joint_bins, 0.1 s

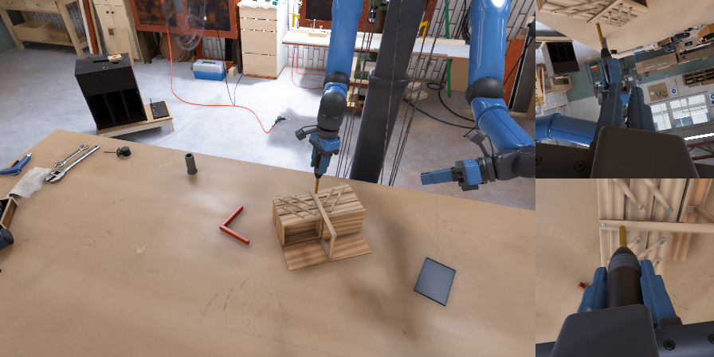R joints -3 18 94 -5 -108 -131, 549 -210 271, 7 -8 -99, 73 68 -1, 33. L joints 7 37 57 63 -102 62, 632 90 359, -4 -88 -47, 88 -25 40, 10. Torso joints 841. Base. Camera 1379 -141 948, -72 -21 -67, -27 96 -1

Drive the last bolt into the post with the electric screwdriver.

124 138 113 128 134 127 0 128 128 129 128 128 128 27 128 128 128 128
